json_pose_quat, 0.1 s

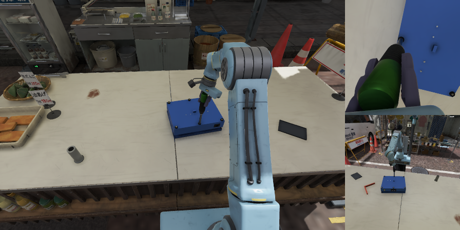R 624 6 245, -20 27 -94, 83 56 -1, 30. Base. Camera 20 180 775, 69 -4 -72, -6 -100 0
{"arm": {"position": [0.624, 0.006, 0.245], "rotation": [0.153, -0.465, -0.869, -0.076], "gripper": 0.030}, "base": [0.000, 0.000, 0.000]}

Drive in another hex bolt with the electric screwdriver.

{"arm": {"position": [0.624, 0.006, 0.240], "rotation": [0.151, -0.464, -0.869, -0.077], "gripper": 0.000}}
